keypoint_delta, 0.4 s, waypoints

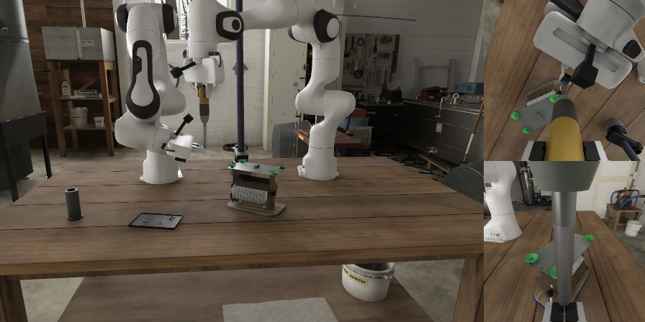R -131 260 1086, 97 24 9, 9 0 -100, 1. L -121 75 1087, 0 100 0, -58 0 81, 32. Camera 473, 0 27 96, 100 -1 0

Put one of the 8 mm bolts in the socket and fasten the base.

R500500500499500505500500496 L501499500512500471485500531
